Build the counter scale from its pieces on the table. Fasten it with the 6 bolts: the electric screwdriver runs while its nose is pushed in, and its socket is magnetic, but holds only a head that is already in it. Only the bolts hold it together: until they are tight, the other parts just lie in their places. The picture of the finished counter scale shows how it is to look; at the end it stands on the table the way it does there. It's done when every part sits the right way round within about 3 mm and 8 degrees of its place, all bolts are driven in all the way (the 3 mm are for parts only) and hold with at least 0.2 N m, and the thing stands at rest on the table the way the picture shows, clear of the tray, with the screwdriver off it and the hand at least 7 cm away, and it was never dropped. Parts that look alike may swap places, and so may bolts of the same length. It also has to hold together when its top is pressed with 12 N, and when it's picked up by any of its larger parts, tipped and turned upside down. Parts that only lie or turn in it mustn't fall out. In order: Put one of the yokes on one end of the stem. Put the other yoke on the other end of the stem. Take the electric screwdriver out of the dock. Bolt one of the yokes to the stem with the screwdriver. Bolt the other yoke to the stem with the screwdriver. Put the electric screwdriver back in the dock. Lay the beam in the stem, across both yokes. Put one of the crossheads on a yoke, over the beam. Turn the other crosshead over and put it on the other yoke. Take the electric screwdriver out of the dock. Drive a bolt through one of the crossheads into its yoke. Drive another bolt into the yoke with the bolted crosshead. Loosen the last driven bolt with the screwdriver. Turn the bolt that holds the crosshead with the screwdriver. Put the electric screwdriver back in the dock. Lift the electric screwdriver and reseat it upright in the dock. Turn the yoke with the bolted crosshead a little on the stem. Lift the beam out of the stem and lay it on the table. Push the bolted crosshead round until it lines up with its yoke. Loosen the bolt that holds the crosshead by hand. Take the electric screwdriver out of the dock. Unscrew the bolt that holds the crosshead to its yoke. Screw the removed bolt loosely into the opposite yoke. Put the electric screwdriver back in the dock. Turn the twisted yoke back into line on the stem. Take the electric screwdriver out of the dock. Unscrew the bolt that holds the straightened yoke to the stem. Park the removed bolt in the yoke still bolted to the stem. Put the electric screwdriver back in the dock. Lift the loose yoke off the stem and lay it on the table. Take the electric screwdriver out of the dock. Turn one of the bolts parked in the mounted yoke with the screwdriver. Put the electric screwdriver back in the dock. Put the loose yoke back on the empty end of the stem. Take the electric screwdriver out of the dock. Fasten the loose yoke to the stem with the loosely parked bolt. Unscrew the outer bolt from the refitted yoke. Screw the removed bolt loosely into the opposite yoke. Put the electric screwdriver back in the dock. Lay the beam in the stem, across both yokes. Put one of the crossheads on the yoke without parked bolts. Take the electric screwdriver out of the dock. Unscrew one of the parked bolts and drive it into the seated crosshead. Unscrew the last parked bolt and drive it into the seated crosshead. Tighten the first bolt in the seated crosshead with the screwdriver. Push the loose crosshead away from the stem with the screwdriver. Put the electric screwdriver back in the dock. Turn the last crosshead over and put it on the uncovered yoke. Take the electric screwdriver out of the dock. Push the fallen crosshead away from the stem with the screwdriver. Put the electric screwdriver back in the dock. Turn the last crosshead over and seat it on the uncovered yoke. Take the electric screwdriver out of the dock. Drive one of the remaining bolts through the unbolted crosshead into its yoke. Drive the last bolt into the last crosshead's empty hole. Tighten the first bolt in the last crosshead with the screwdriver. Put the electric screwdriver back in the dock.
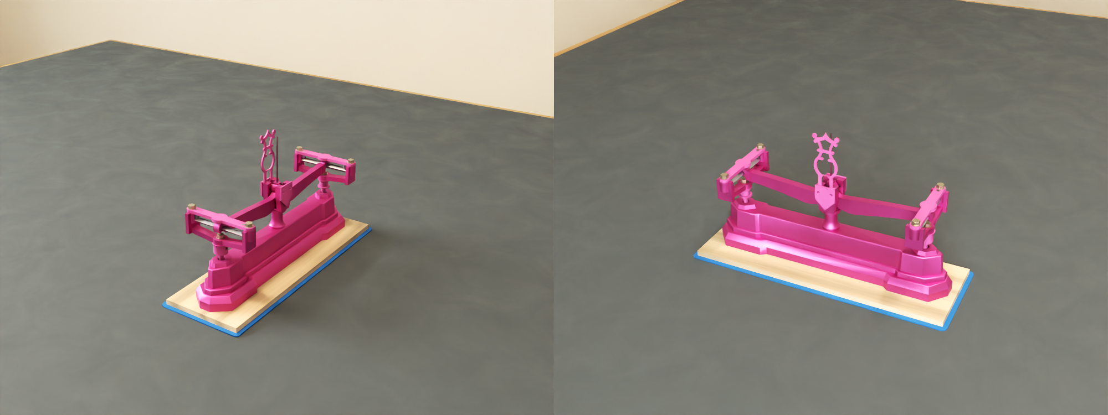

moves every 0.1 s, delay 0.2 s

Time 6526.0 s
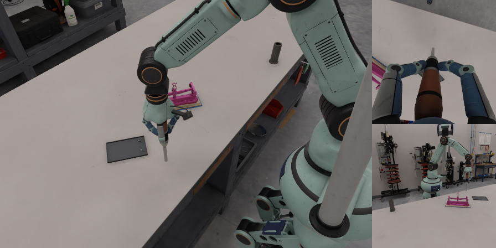C546 R479667394501600500421501439022t500475644i515507642m486507642e549553391

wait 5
R496498503
R492497507
R484496512
R477495517
R470496522
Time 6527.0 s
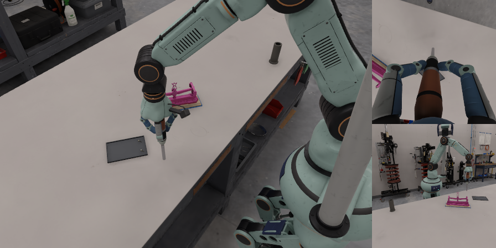C546 R477667396501600500421501439022t500475644i515507642m486507642e548554392

R464498525
R466501524
R472504520
R480503515
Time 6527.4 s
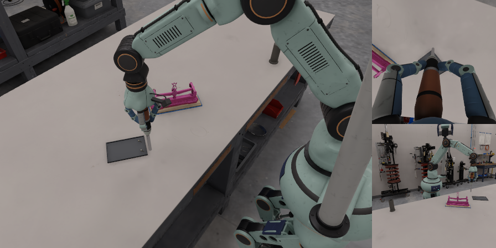C546 R463666405502600500421501439022t500475644i515507642m486507642e540561395

R488502509
R495501504
hold
hold
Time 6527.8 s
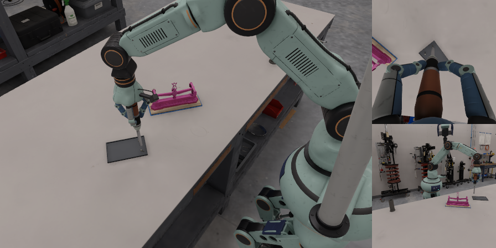C546 R455667411502600500421501439022t500475644i515507642m486507642e533569398

hold
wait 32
R500500501
R499504501
R499509501
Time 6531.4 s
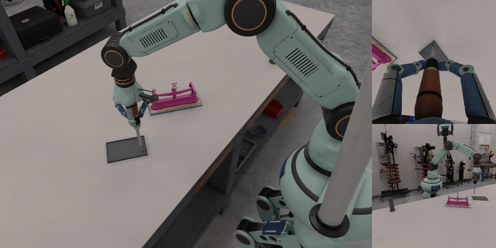C546 R455667411501600500421501439022t500475644i515507642m486507642e533569398

R500514501
R500515501
R500512501i487484489
R500508501
